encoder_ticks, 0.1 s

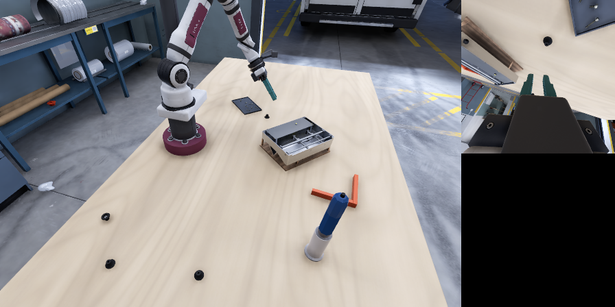R joints -63 31 118 -77 44 -84, 301 290 108, 58 -9 -81, -13 97 -20, 20. Camera 400 -648 591, -23 71 -66, 95 30 0
1336,2406,3388,1174,2550,1096,20

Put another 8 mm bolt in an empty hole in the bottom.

1321,2394,3375,1331,2488,920,20
